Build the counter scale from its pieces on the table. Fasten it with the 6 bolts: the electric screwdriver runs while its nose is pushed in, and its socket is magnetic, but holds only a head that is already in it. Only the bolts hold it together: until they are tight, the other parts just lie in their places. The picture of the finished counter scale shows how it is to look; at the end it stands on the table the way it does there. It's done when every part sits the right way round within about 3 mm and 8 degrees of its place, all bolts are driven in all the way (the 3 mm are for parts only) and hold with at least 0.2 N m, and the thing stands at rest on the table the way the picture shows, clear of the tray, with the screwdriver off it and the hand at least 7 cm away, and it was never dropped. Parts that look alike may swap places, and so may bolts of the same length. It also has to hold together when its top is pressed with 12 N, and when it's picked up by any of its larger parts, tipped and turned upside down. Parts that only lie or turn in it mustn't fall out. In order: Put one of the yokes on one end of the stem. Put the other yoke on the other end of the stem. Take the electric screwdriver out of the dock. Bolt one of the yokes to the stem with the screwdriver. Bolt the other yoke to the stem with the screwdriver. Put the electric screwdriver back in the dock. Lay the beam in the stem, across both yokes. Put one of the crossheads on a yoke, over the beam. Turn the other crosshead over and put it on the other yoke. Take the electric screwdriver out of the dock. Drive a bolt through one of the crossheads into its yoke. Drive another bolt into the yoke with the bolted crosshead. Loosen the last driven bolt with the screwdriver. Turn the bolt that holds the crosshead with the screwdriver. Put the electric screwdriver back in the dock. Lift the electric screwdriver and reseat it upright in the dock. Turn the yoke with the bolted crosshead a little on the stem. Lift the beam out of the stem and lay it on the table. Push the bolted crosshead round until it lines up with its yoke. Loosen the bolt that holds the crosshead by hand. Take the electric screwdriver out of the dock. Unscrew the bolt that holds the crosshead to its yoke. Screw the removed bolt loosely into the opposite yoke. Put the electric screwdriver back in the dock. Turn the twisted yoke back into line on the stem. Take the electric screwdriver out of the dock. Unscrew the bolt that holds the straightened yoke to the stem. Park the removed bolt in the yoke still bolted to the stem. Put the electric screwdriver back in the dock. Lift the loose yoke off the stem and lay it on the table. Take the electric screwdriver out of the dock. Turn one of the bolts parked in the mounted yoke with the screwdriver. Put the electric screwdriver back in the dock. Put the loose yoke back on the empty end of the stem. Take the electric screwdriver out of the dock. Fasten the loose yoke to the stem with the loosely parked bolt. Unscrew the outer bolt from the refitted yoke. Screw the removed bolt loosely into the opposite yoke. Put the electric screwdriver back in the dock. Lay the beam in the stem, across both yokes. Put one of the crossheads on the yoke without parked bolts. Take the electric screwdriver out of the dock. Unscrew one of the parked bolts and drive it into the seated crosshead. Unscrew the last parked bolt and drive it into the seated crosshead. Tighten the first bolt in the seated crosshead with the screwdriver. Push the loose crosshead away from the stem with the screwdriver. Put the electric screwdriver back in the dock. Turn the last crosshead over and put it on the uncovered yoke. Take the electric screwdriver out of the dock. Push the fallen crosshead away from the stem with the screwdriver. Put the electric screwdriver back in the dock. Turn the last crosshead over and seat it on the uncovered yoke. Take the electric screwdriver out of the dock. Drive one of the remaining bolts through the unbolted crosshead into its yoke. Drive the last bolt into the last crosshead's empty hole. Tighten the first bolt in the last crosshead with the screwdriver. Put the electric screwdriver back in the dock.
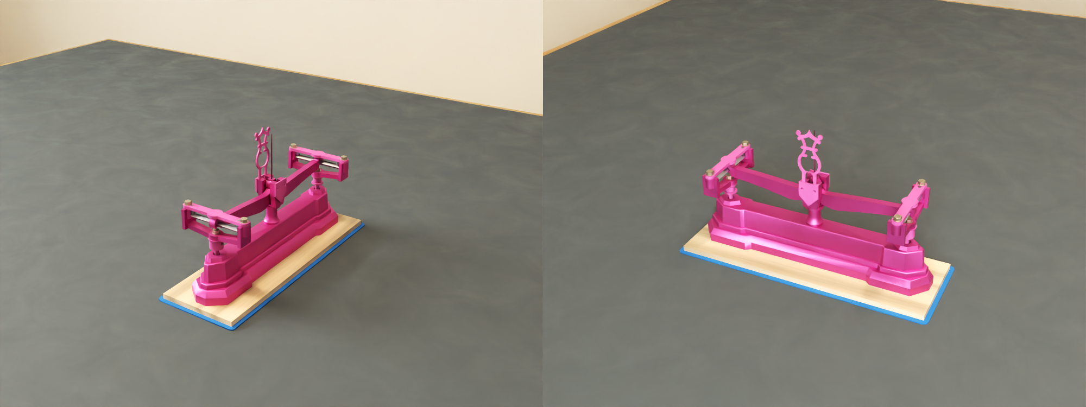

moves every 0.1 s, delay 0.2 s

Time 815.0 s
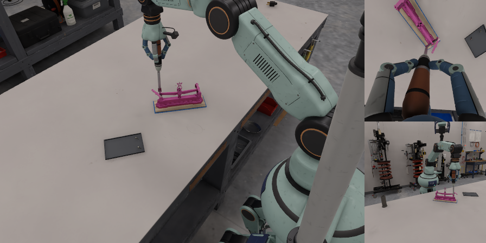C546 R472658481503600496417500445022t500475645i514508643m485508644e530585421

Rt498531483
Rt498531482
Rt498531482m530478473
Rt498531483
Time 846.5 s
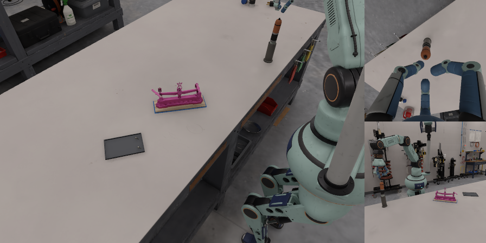C546 R608644560506600503401506512013t500495648i517509615m483510615e608565473

Rt500501500i500500496m500500496
Rt500501500
Ri500500498m500500498
hold
hold
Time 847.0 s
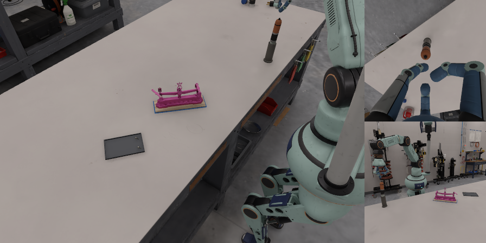C546 R608644560506600503401506512010t500500647i517509608m483510608e608565473

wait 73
R497500497
R494499493
R486498487500499499500
R478497481499498497500
R468498476498496496500
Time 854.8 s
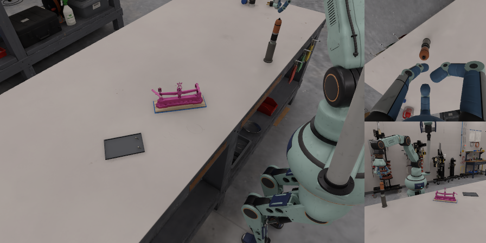C546 R606644558507600503401506512010t500500647i517509608m483510608e606563470

R461499473497494495500
R457502473496492494500
R454505474495490494500
R453508475495489494500
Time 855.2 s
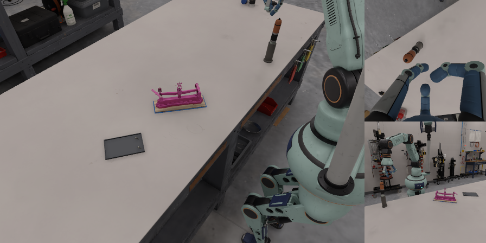C546 R591643547513599501401513504010t500500647i517509608m483510608e598559463

R453510474496489495500
R454510474496490496500
R454511474496489497500
R453512474497489497500
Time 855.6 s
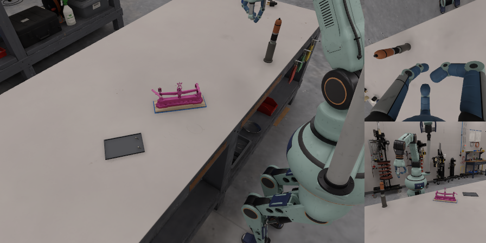C546 R571647535522597498403522487010t500500647i517509608m483510608e588560460

R453513474498489497500
R453513474498489497500
R454512474498489497500
R454513474499489497500
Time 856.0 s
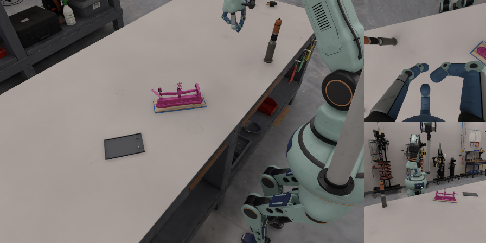C546 R553651525527596498408526472010t500500647i517509608m483510608e580562457

R454514474499490498500
R455515474500490498500
R456515475501489499500
R457515476501490499500
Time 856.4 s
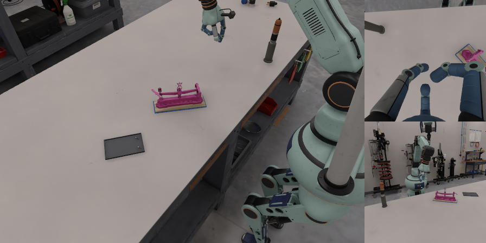C546 R530658512533594502416530455010t500500647i517509608m483510608e566569453

R456516474501491499500
R456517474502491499500
R456518473502491500500
R455518473503491500500
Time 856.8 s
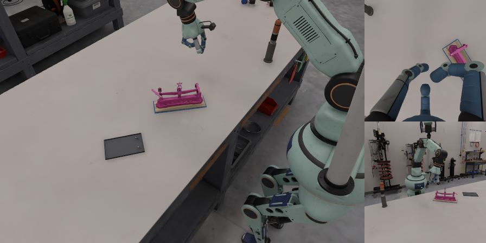C546 R511665501534593509425533443010t500500647i517509608m483510608e555576448

R455518474504491500500
R456518475504492501500
R456518475505493501500
R460519476507494501500
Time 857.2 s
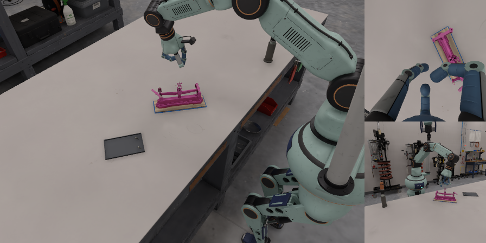C546 R491673489533593518433537435010t500500647i517509608m483510608e544588442

R466519480507495501500
R475515485506496500500
R484511490505497500500
R491506495
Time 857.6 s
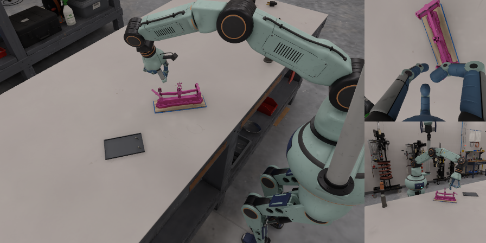C546 R475681480531590529439543433010t500500647i517509608m483510608e535602435

hold
hold
R500500500
hold
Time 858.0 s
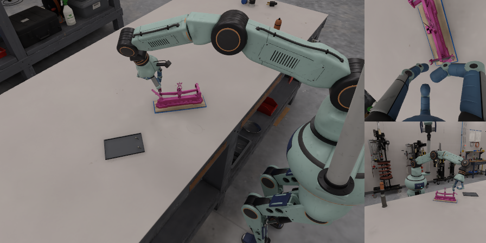C546 R472683478530589533440545434010t500500647i517509608m483510608e533604433

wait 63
R500502500
R500504501
R500507501
R500510502
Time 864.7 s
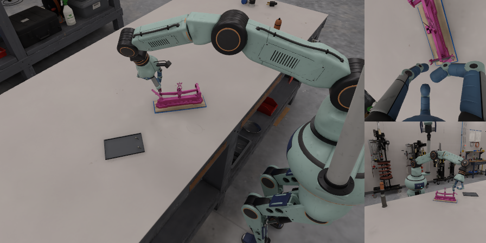C546 R472684478530590533440545434010t500500647i517509608m483510608e533605433

R500511502
R500509501
R501505500
R501502500
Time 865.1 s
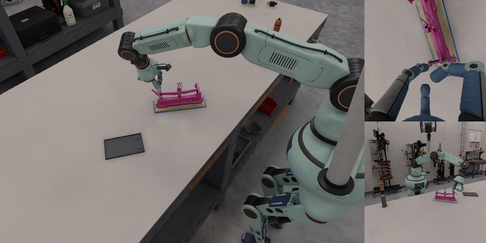C546 R472688479530590533440545434010t500500647i517509608m483510608e533607434

hold
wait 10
R500501500
hold
R500502500
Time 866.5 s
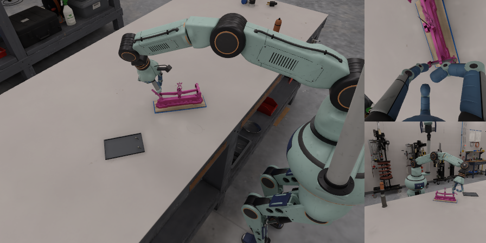C546 R472688479530590533440545434010t500500647i517509608m483510608e533607434

R500502500
R500502500
R500502500
R500502500
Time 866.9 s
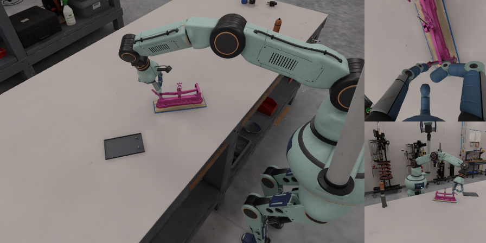C546 R472689479530590533440545434010t500500647i517509608m483510608e533608434

R499502500
R499503500
hold
R500500500
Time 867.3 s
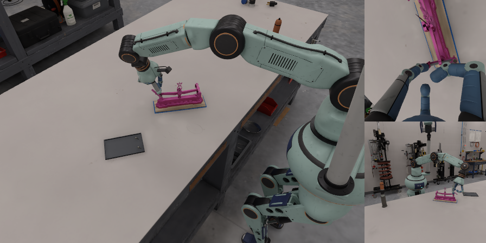C546 R472690479530590533440545434010t500500647i517509608m483510608e533609434

hold
hold
Rt500500499
hold
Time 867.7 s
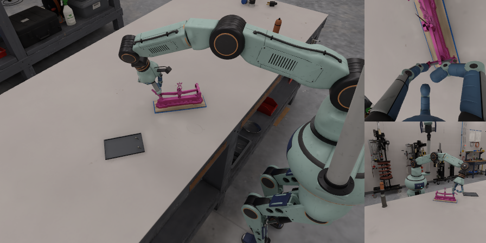C546 R472690479530590533440545434010t500500647i517509608m483510608e533608434

hold
hold
hold
hold
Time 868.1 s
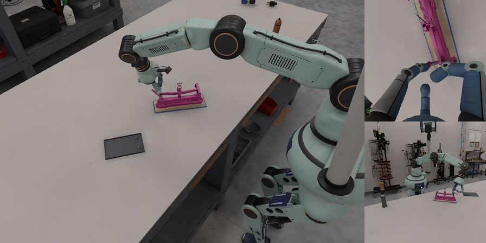C546 R472690479530590533440545434010t500500646i517509608m483510608e533609434

hold
hold
Rt500501500
hold
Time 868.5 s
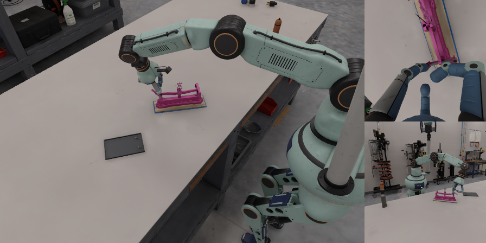C546 R472690479530590533440545434010t500500646i517509608m483510608e533609434

Rt500501501
hold
hold
hold
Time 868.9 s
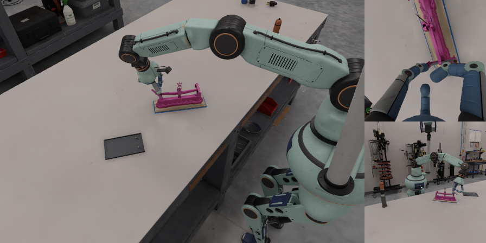C546 R472690479530590533440545434010t500500647i517509608m483510608e533608434

hold
Rt500499499
hold
hold
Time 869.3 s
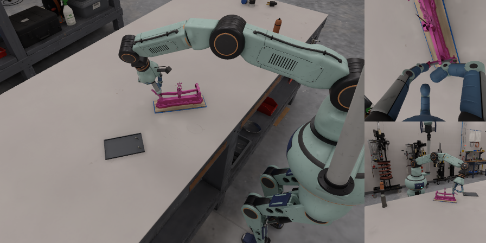C546 R472690479530590533440545434010t500500647i517509608m483510608e533608434

hold
hold
hold
hold
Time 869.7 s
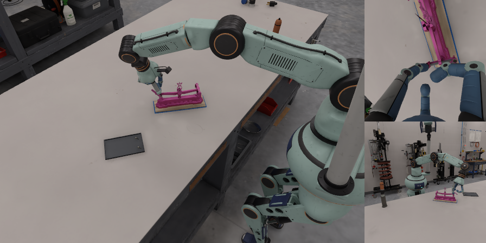C546 R472690479530590533440545434010t500500646i517509608m483510608e533609434

Rt500501500
hold
hold
hold
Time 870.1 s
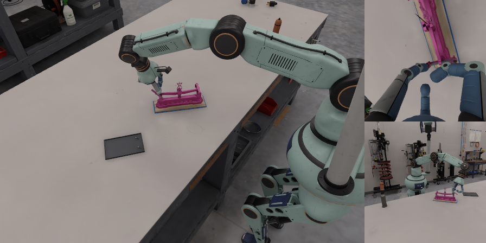C546 R472690479530590533440545434010t500500647i517509608m483510608e533608434

hold
hold
hold
hold
